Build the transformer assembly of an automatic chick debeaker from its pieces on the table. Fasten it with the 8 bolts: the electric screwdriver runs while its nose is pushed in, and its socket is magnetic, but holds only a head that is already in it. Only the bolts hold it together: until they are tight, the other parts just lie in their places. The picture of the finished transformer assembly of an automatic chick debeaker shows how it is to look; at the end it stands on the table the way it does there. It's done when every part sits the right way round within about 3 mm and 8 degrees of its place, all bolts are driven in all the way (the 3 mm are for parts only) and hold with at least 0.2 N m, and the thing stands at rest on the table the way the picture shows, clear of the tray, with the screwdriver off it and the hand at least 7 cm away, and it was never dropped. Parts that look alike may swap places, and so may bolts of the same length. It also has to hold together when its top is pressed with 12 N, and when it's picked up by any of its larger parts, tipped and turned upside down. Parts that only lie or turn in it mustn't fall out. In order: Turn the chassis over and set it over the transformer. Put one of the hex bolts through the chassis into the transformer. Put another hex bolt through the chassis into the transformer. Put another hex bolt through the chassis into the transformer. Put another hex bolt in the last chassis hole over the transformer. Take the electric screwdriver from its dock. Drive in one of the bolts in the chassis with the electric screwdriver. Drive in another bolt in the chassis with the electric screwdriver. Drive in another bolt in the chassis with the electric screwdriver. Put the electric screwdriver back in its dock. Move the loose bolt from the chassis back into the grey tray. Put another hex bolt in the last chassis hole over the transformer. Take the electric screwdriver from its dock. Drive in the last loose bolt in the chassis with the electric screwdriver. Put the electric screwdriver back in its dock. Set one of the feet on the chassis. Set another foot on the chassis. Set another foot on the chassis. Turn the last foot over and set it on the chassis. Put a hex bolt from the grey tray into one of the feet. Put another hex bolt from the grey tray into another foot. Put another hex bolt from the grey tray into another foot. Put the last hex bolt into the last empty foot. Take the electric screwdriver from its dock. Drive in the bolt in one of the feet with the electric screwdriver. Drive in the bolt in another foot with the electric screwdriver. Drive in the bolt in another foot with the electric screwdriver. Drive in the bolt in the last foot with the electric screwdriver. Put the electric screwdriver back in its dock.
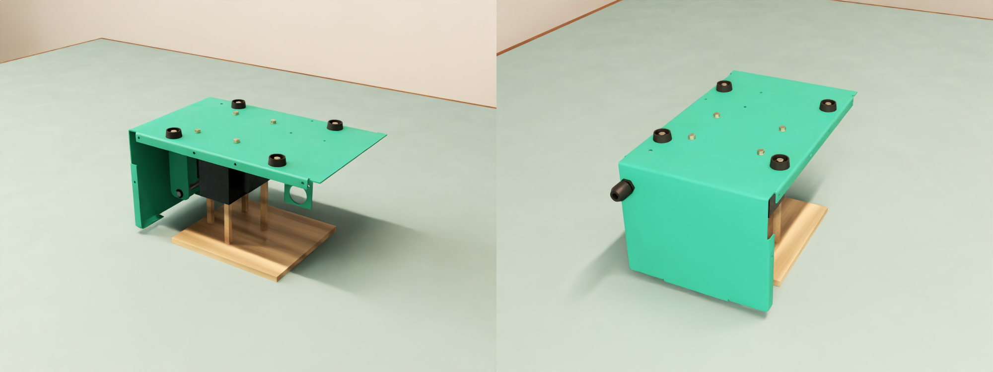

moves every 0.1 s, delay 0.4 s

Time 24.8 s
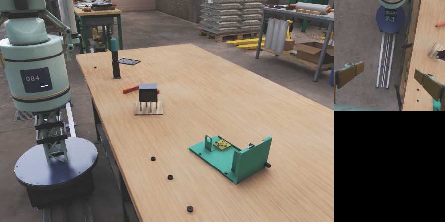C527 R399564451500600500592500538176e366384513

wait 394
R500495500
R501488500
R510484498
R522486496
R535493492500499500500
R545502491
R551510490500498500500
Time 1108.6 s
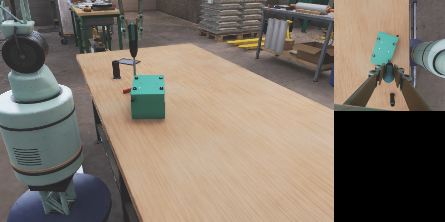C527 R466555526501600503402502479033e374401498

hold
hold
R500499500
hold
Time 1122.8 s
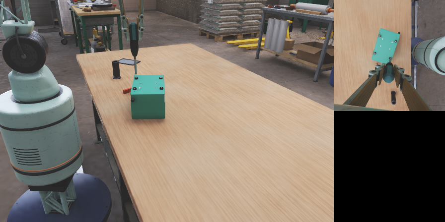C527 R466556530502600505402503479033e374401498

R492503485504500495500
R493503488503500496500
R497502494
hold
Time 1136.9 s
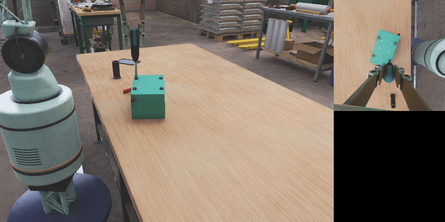C527 R467561526500600504402501479033e379402499

hold
hold
hold
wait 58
R500500501
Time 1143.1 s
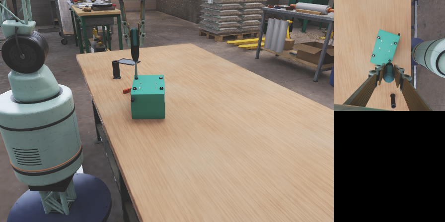C527 R467561526500600504402501479033e379402499

R500494501
R499487503
R496481508
R492477518
R486480530
R482485541501499501500
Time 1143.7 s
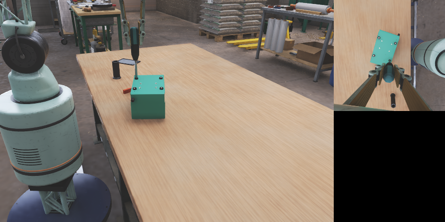C527 R467559527500600504402501479033e378402499

R479490546
R478493548
R477496549503499502500
R477498549
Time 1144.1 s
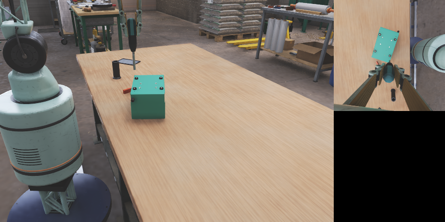C527 R463551536502600503402502479033e371401497

R478500549
R478500549504499502500
R478500549
R477500549
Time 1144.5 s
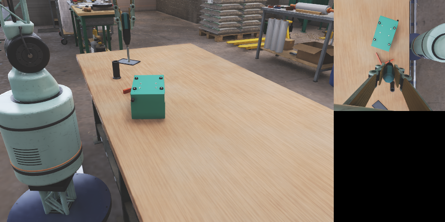C527 R453549558502600502403503478033e370401497

R477500550
R477501549503499503500
R477503549
R478506548502499502500
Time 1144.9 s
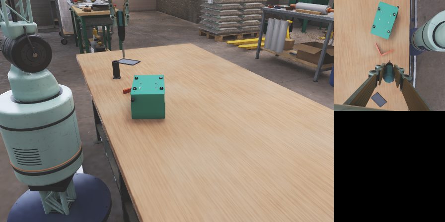C527 R444549578503600503403503477033e374401502

R479509547
R482513540
R486517530
R492518519
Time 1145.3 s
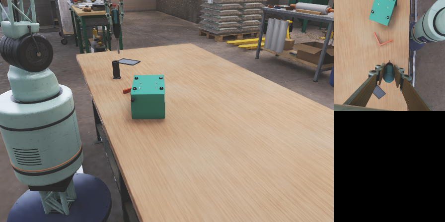C527 R436550596502600503403502476033e378402509

R496516509
R499511502502500501500
hold
hold
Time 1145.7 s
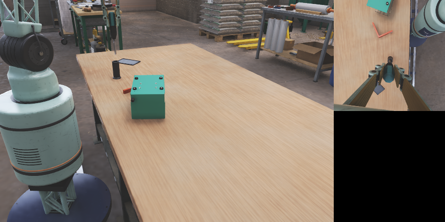C527 R429556611501600503403502476033e382404521

hold
R500499501
hold
hold
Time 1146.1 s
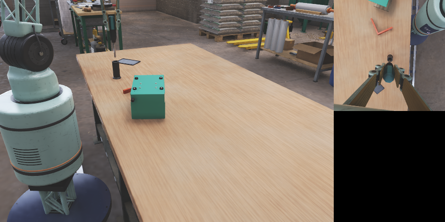C527 R428560612500600505403501476033e384404525

hold
hold
hold
hold
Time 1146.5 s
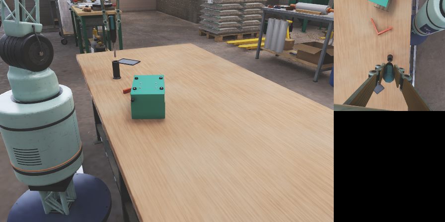C527 R428560612500600505403501476033e384404525

hold
R500503499
R501509497
R501517497
R501523498
R500527499
R500527499
R500525499
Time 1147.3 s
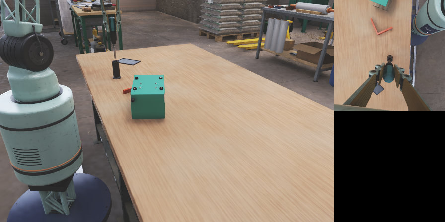C527 R429563611500600505403501476033e384405526

R500522500
R500517500
R499515500
R500511500
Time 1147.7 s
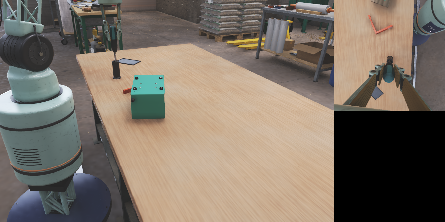C527 R429575611500600505403501476033e388406532

R500509500
R500505499
hold
hold
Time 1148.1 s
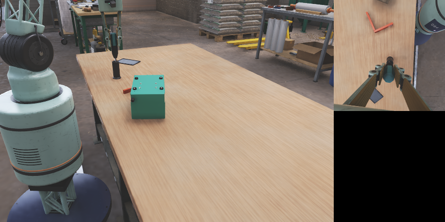C527 R429582611500600505403501476033e391408538

R500499500
hold
hold
hold
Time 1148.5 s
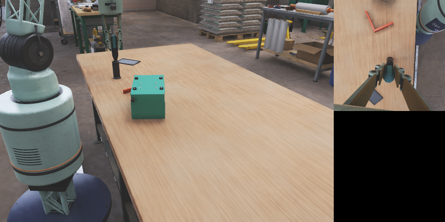C527 R429585611500600505403502476033e393409541

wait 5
R499499500
R499500500
R499502501
R500503501
R500504500
R500503499
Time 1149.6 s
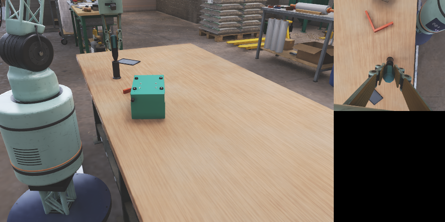C527 R429585611500600505403501476033e393409541

R500503500
R500502500
R500502500
R500501500
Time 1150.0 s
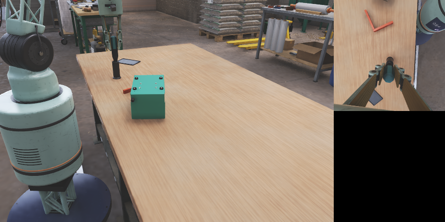C527 R429586611500600505403501476033e393410542

R500501500
R500501500
R500501500
R500502500
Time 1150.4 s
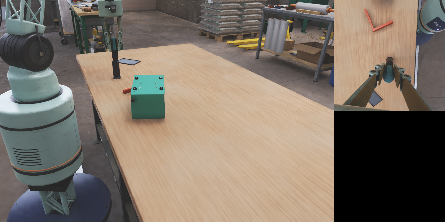C527 R429588611500600505403501476033e394410543

hold
R501502500
R500499500500500500500
hold
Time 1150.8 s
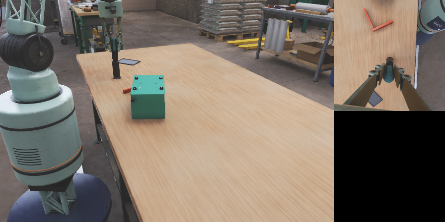C527 R429589611500600505403501476033e394410544

hold
hold
hold
R500500500500500500516
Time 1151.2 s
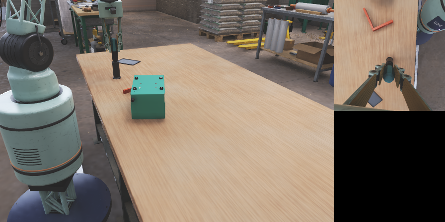C527 R428589611500600505403501476033e395411544

hold
hold
hold
hold
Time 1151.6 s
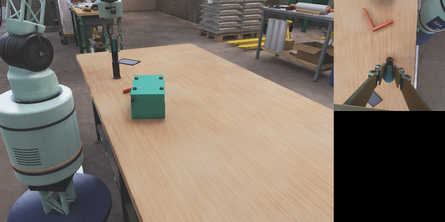C527 R428589611500600505403501476033e394411544

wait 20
R500498500
R500492500
R500483500
R500472500
R500464500
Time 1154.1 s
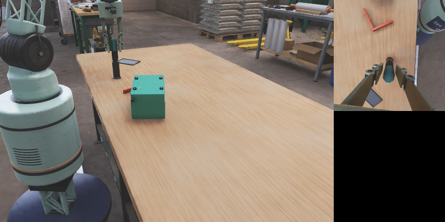C527 R428589611500600505403501476050e394411544

R500459499
R500459500
R500464500
R500470501
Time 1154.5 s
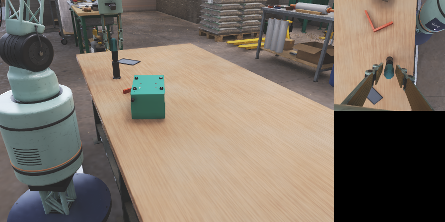C527 R428583611500600505403501476050e392409539

R500479500
R500486500
R500493500
hold
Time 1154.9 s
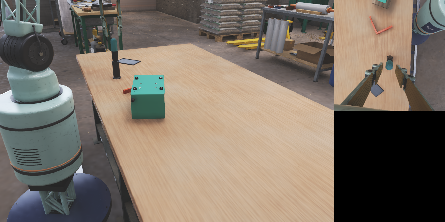C527 R428566611500600506403502476050e385405527

hold
hold
hold
hold
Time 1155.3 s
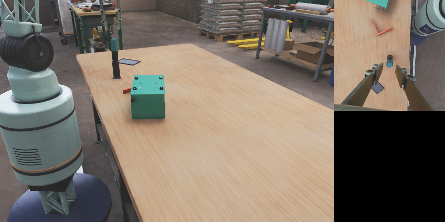C527 R428559611500600505403501476050e383404523

hold
hold
hold
hold
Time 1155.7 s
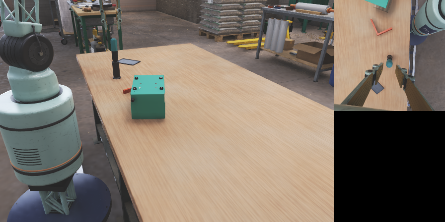C527 R428559611500600505403501476050e383404523

hold
hold
hold
hold
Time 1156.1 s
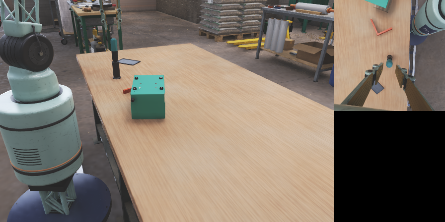C527 R428559611500600505403501476050e383404523

hold
hold
hold
hold
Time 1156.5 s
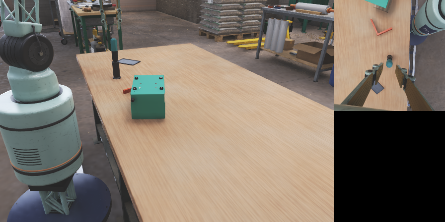C527 R428559611500600505403501476050e383404523

done
